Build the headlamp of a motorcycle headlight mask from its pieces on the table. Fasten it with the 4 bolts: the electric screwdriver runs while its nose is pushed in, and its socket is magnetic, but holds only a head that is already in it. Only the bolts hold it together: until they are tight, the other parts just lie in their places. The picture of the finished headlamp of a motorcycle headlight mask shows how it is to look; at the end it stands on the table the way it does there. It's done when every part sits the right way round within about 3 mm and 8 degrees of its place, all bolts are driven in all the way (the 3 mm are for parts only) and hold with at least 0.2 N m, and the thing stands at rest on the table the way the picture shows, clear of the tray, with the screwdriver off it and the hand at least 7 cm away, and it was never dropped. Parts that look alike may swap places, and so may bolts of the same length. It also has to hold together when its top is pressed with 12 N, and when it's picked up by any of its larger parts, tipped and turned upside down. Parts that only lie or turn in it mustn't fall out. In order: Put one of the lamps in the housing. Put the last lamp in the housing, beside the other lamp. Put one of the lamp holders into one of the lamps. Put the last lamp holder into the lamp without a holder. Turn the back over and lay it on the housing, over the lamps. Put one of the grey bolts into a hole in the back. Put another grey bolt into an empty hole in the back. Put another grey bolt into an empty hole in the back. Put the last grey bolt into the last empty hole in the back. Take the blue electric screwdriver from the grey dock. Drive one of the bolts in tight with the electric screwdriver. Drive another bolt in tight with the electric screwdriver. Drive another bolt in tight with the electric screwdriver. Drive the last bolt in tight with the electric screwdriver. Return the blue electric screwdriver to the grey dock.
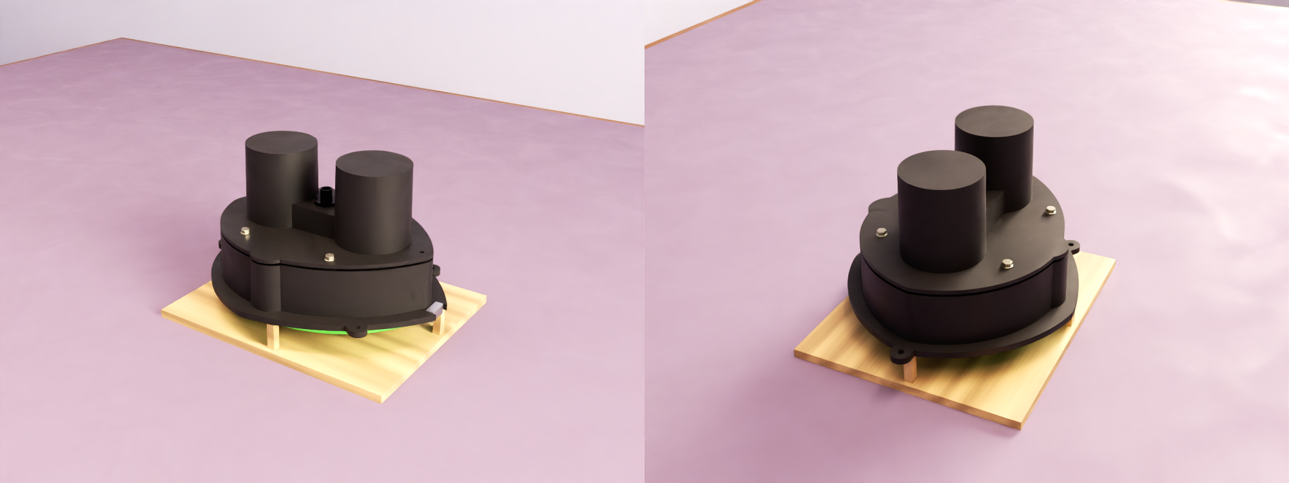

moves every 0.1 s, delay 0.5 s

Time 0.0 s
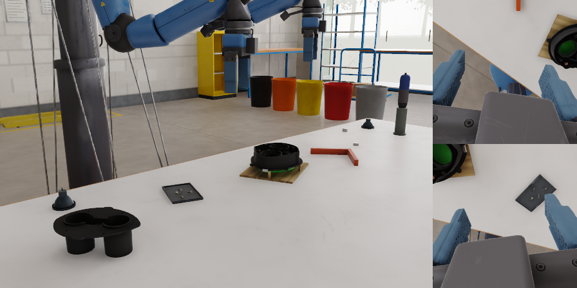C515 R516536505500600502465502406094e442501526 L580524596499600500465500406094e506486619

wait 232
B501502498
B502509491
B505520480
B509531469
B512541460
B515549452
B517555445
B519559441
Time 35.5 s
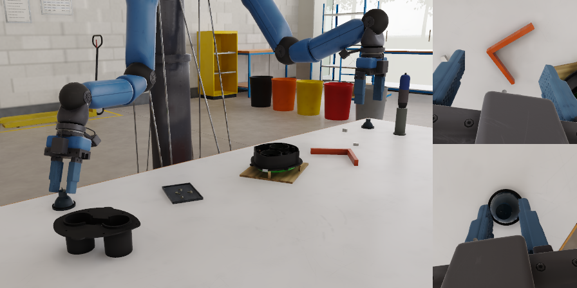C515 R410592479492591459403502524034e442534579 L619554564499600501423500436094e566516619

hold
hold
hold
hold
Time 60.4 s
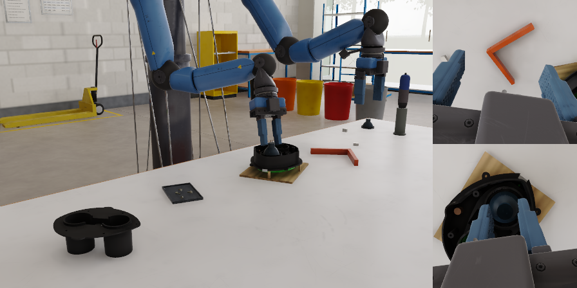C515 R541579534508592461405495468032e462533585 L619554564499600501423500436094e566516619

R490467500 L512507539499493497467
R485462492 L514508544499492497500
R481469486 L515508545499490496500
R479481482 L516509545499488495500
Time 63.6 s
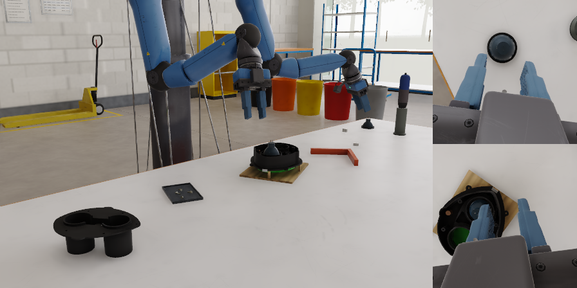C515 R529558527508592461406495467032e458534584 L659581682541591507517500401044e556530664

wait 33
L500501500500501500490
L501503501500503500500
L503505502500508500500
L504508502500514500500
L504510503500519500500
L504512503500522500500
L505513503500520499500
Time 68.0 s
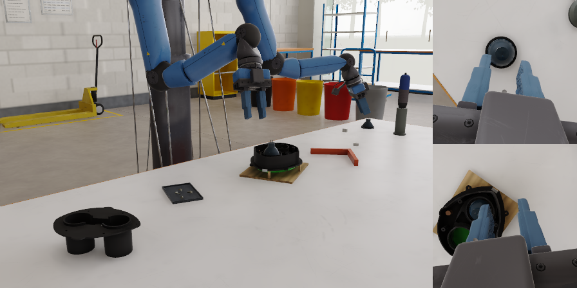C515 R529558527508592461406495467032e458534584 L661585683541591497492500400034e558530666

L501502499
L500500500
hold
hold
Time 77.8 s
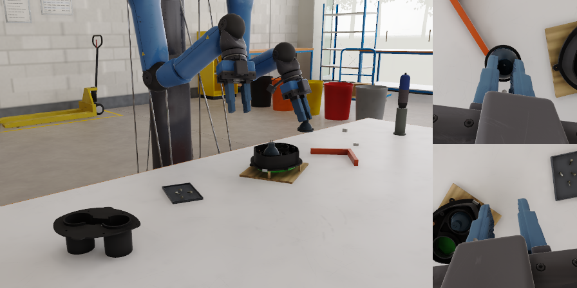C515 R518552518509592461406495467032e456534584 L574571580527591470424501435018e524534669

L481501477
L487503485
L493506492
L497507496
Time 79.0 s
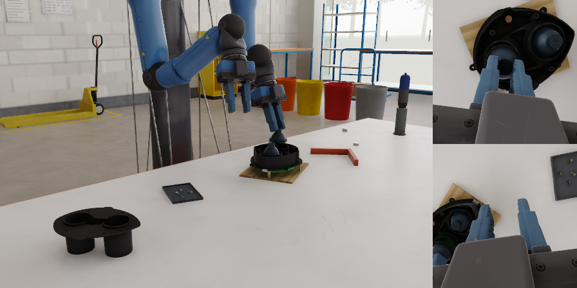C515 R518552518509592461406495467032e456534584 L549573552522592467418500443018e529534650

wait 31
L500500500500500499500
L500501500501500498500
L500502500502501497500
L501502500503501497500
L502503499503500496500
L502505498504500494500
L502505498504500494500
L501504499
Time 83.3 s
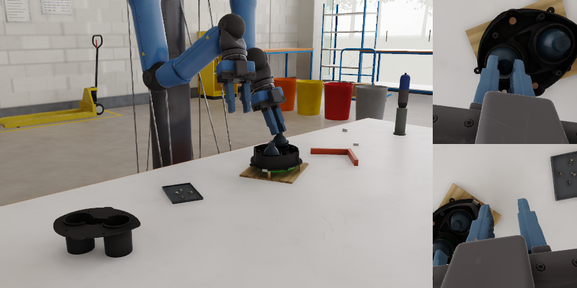C515 R518552518509592461406495467032e456534584 L550575552531591473418511444018e529534647

L498499499
L498499499
hold
L499500500499500501500
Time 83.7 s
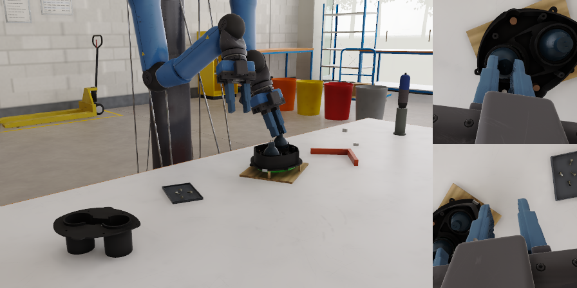C515 R518552518509592461406495467032e456534584 L549576551532591474418513444018e529534646

L500500500498500502500
L500501500498500504500
L500501500498500504500
L500501500497500504500
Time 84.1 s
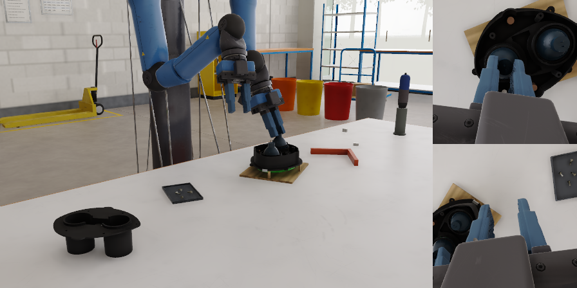C515 R518552518509592461406495467032e456534584 L549576551532591474418513444018e529534646

L500501500497500504500
L500500500497500504500
L500501500497500503500
L500501500498500503500
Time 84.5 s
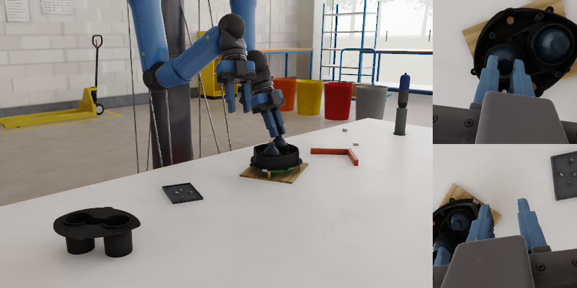C515 R518552518509592461406495467032e456534584 L549577551529592472418508444018e529534647

L500502500
R500500500 L500503500
L500503500
L501502501
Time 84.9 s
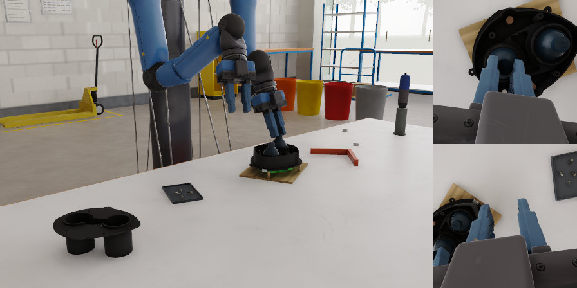C515 R518552518509592461406495467032e456534584 L549577551523592468417501444018e529534649

L501502501
L500502501
hold
hold
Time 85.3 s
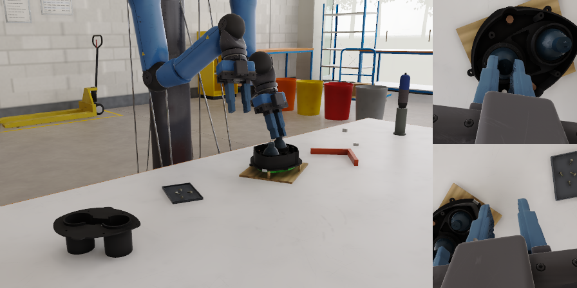C515 R518552518509592461406495467032e456534584 L549578551522592467417499444018e530534650

hold
hold
hold
hold
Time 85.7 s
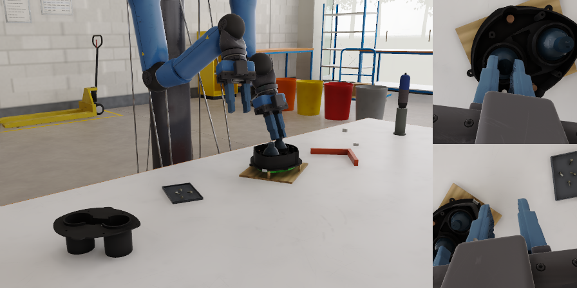C515 R518552518509592461406495467032e456534584 L549579551522592466417499444018e530534650

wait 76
L501500500500500500514
hold
hold
hold
hold
L499495502
L497489504500500500518
L496478505
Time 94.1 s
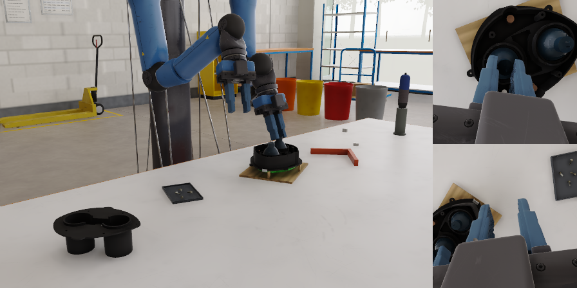C515 R518552518509592461406495467032e456534584 L549579551521592466417499444027e530534650

L497468507500499500500
L509473515501496501500
L526487524501494501500
L536498529501492501500
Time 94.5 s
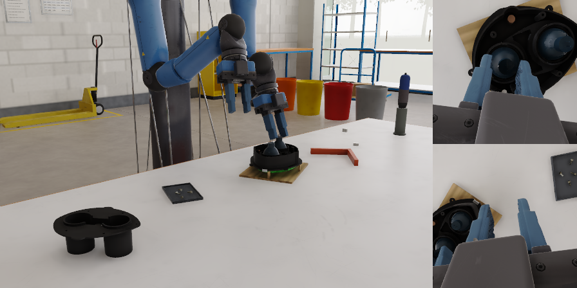C515 R518552518509592461406495467032e456534584 L549578552522592466417499444039e530534651

L539504531502491502500
L540507531502490502500
L539509531502489502500
L539508531502488501500
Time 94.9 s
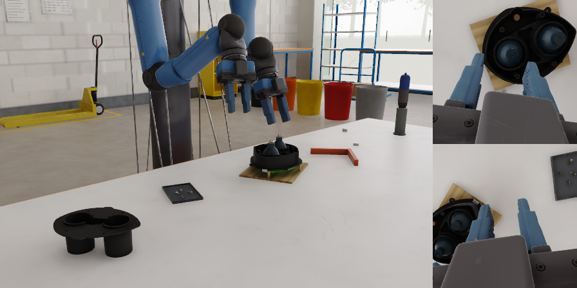C515 R518552518509592461406495467032e456534584 L552567557522592468420498441050e529534652

L539508531503488501500
L539508532503488502500
L539508533502487502500
L539509533502487502500
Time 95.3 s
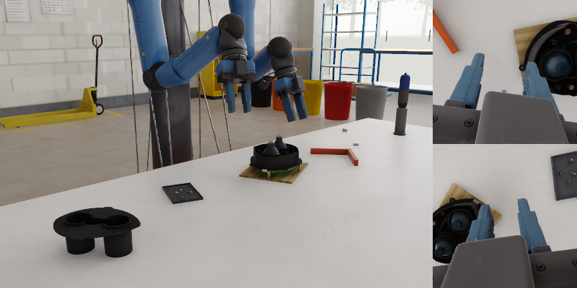C515 R518552518509592461406495467032e456534584 L569569571523593473429497430050e529535659

L538509533503489502500
L538508533503490501500
L539508533502490501500
L536507531501492501500
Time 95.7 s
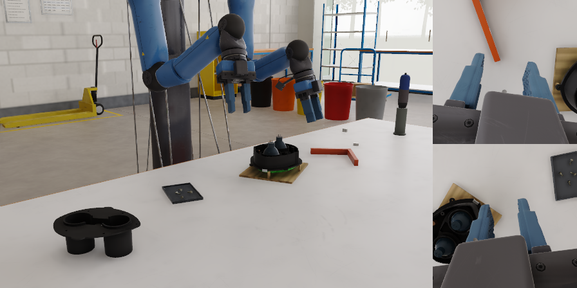C515 R518552518509592461406495467032e456534584 L586572585524595481443498418050e528535661

L532506527501494500500
L524505520502496500500
L515503514501497500500
L508501507
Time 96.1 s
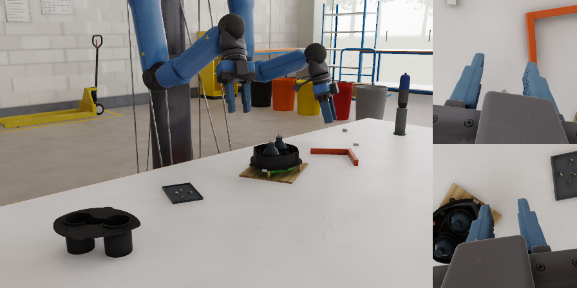C515 R518552518509592461406495467032e456534584 L603576600524596488457499410050e529535659

hold
L500500500
hold
hold
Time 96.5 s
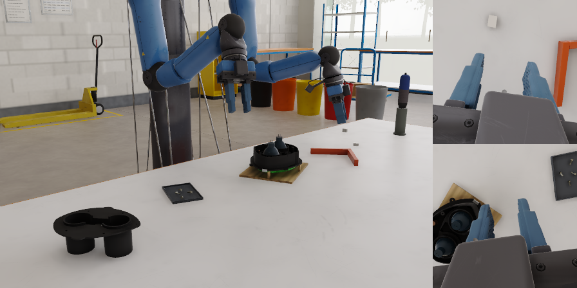C515 R518552518509592461406495467032e456534584 L615579610523597491465499406050e533534657

hold
hold
hold
hold
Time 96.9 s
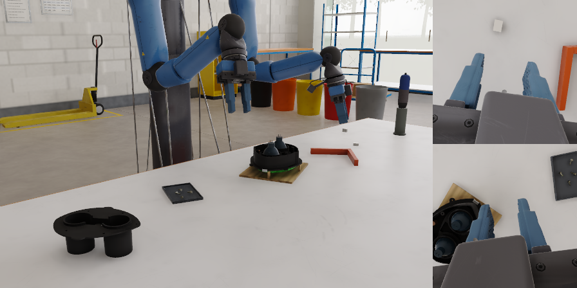C515 R518552518509592461406495467032e456534584 L616579612523597491466499406050e534534657

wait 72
L501500500501498499486
L503501500501495499500
L505503499501488497500
L507504498502480495500
L507504498503474494500
L508504500503470493500
L508503501503467492500
L507503501503467493500
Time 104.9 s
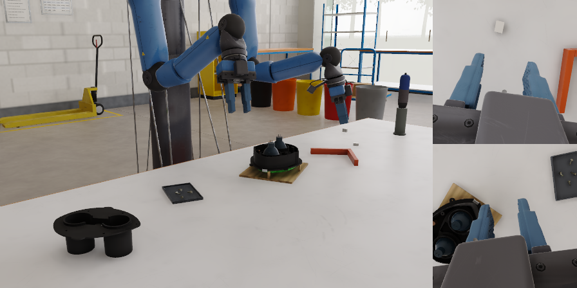C515 R518552518509592461406495467032e456534584 L617579612525597493469501405050e534534656

L506503500503467493500
L504503500504467492500
L504502500504467492500
L504502500503467493500
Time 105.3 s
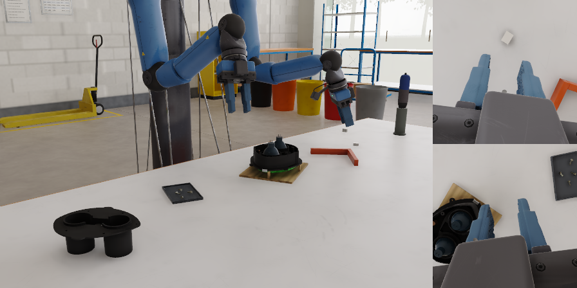C515 R518552518509592461406495467032e456534584 L620581611533594507507506400036e537534654

L504503500503468493500
L504504500503470493500
L505505498502477495500
L507507496501486497500
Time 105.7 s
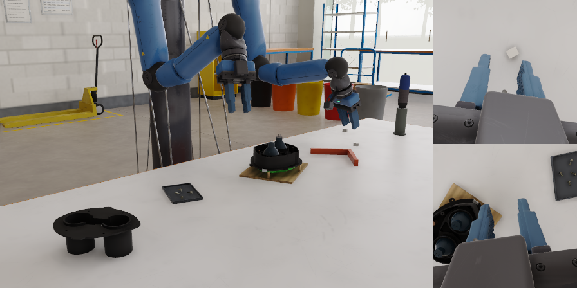C515 R518552518509592461406495467032e456534584 L623583611534589530555507417036e543533647

L506509496500494498500
L504510498500498499500
L502508499
hold
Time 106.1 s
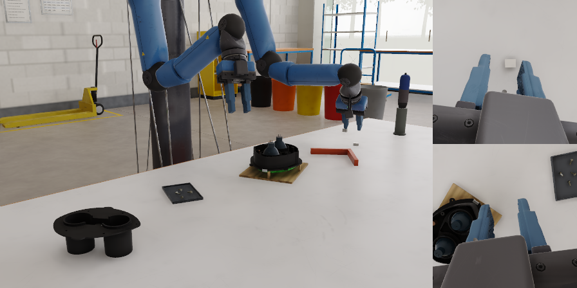C515 R518552518509592461406495467032e456534584 L624584611524584549588502453036e553528637

hold
hold
hold
hold
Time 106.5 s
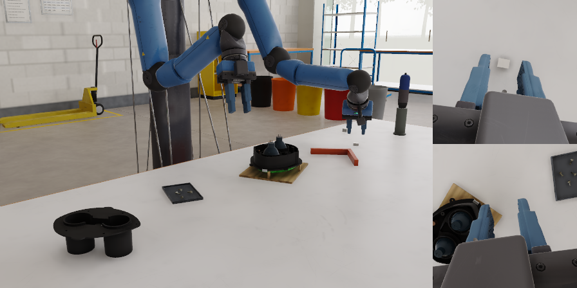C515 R518552518509592461406495467032e456534584 L627588610520582553594500465036e558525632

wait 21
L500501500
L501502501
L501504501
L500505502
L500505502500501500500
L501505502
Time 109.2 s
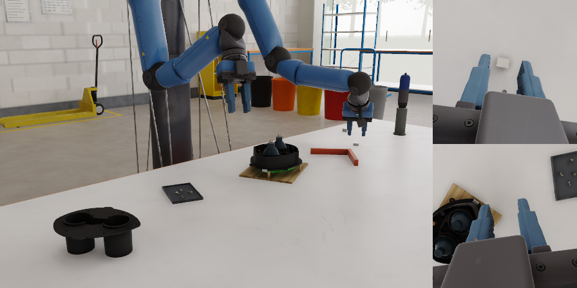C515 R518552518509592461406495467032e456534584 L627589609520582553594499465036e559525631

L501504502
L501504501
L501504501
L501504501
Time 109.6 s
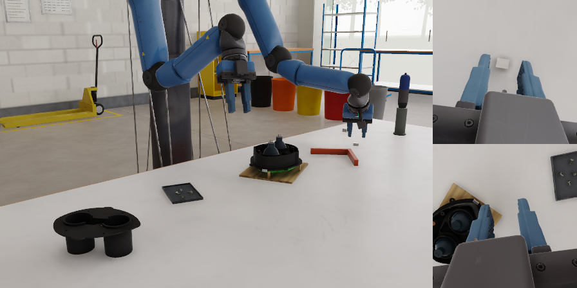C515 R518552518509592461406495467032e456534584 L627591610520582553594499465036e559525631

L500505501
L500505501500501500500
L500504502
L500505502
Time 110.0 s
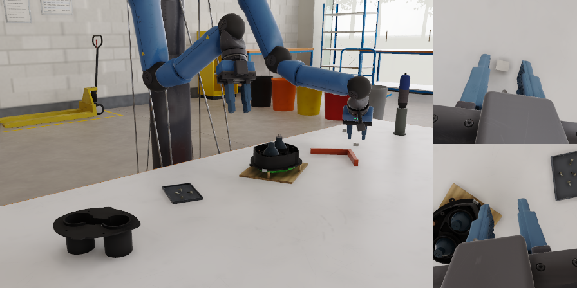C515 R518552518509592461406495467032e456534584 L628593611521582553593500464036e559525631

L500505502
L501504502
L500504502
L500503501
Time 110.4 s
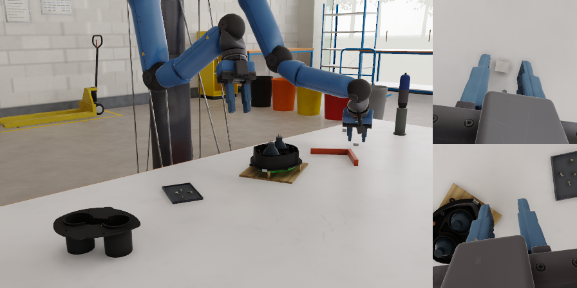C515 R518552518509592461406495467032e456534584 L628595611521582553593500464036e560524631

L500503500
L500503500
L500503500
L500502500
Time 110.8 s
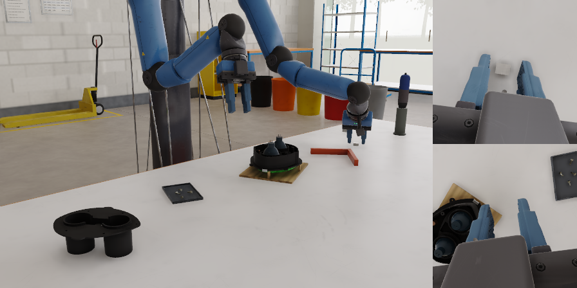C515 R518552518509592461406495467032e456534584 L628597612521582553593500463036e560524631

L500503500
hold
L500500500
hold
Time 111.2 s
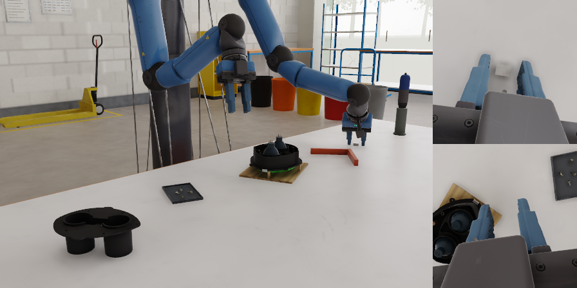C515 R518552518509592461406495467032e456534584 L628599612521582553593500463036e560524631

hold
hold
hold
hold
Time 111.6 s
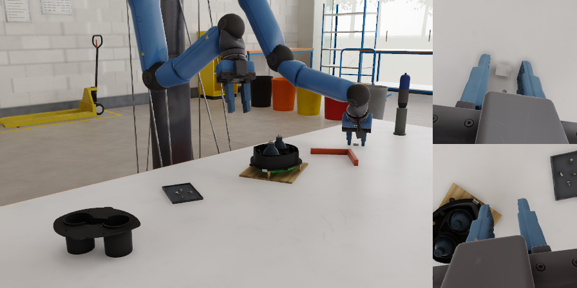C515 R517552518509592461406495467032e456534584 L628599612521582553593500463036e561524631

L500500500500500500464
hold
hold
hold
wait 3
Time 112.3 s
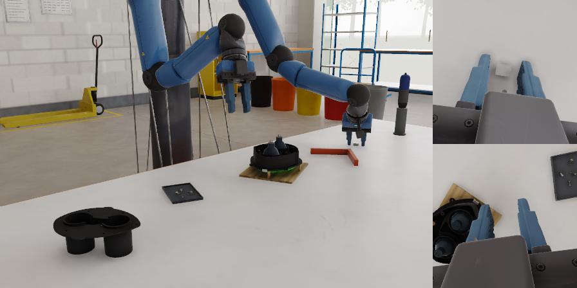C515 R518552518509592461406495467032e456534584 L628599612521582553593500463036e560524631

hold
hold
hold
hold
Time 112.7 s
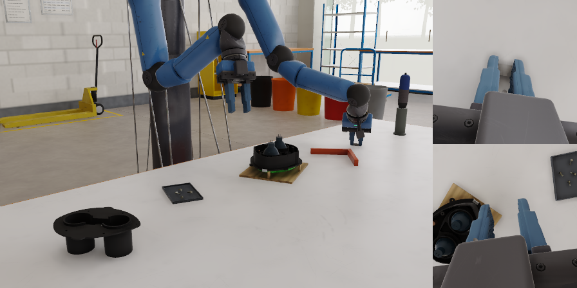C515 R518552518509592461406495467032e456534584 L628599612521582553593500463017e560524631

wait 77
L500498500
L500492500
L498484498
L494473495
L486468488497500501500
L475472479493500503500
L467478471489501505500
L462483467486501507500
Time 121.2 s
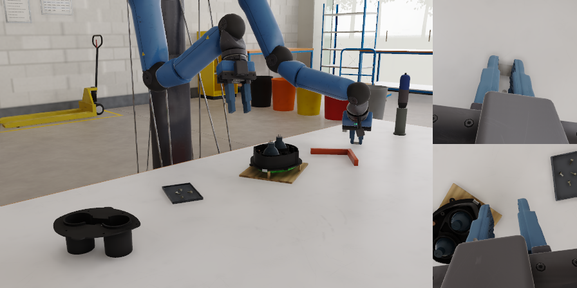C515 R518552518509592461406495467032e456534584 L628597612521582553593500463017e560524631

L461485465483500509500
L460487465480500510500
L460489465478501510500
L459489465477501511500
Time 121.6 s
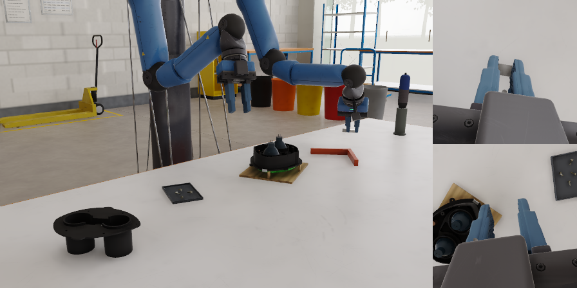C515 R518552518509592461406495467032e456534584 L620584605519587546593499463017e554527634

L459489464475501512500
L460490462474501512500
L460491461474501512500
L460492462474501512500
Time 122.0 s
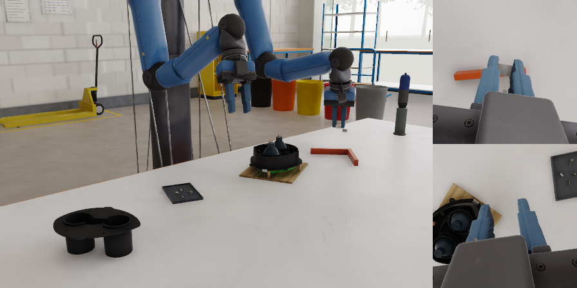C515 R518552518509592461406495467032e456534584 L603578589508598521592500462017e548530637

L460494463475501512500
L460495464475500511500
L460496465476500510500
L459496465478501510500
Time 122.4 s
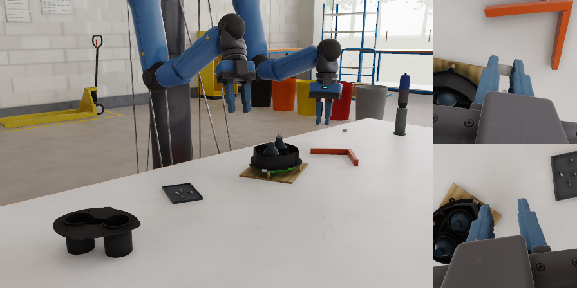C515 R518552518509592461406495467032e456534584 L585573573492598484591501460017e542532643

L459497466480501509500
L460498466482500508500
L463499468486500507500
L469500473490500505500
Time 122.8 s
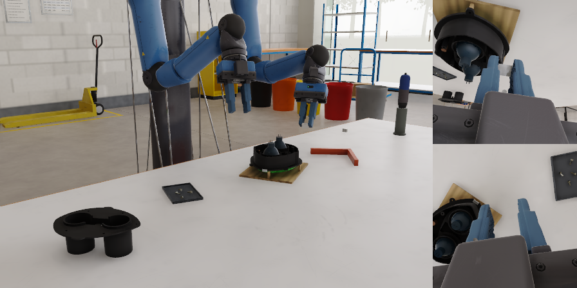C515 R518552518509592461406495467032e456534584 L568571557477583450591500458017e536534649

L477503480494500503500
L486506488
L493508494
L497506497
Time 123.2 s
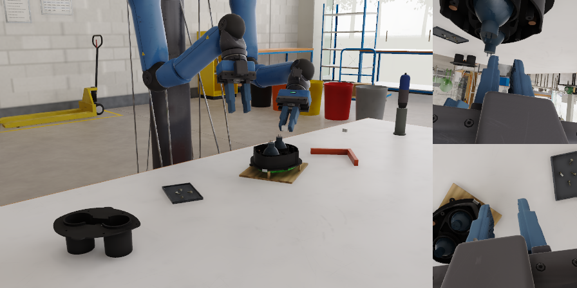C515 R518552518509592461406495467032e456534584 L550569542467563430590499457017e532534653

L499504499
hold
hold
hold
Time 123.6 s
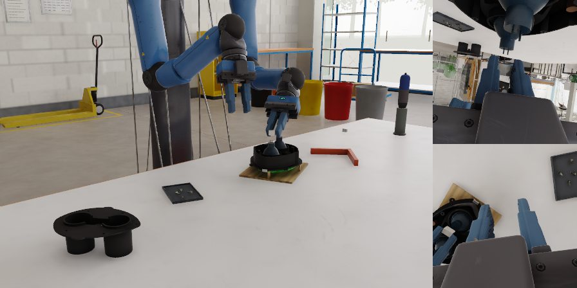C515 R518552518509592461406495467032e456534584 L541571535464557426590500456017e532534652

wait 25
L500501500
L500502500500499500500
L500502499
hold
hold
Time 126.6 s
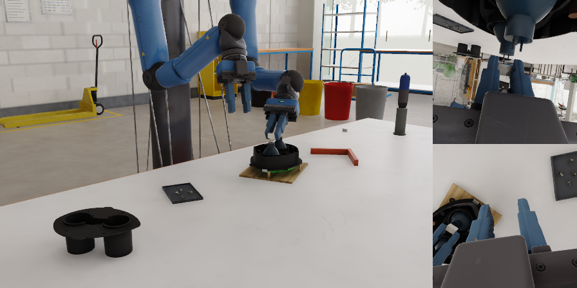C515 R518552518509592461406495467032e456534584 L541573534464557426590500457017e532534652

hold
hold
hold
L500501501501500500500
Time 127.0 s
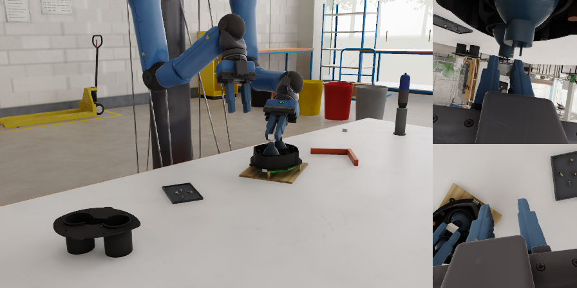C515 R518552518509592461406495467032e456534584 L541574534465557425590500457017e532534652

hold
hold
L500500500
L500501500
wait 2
L499500500
hold
L499501500
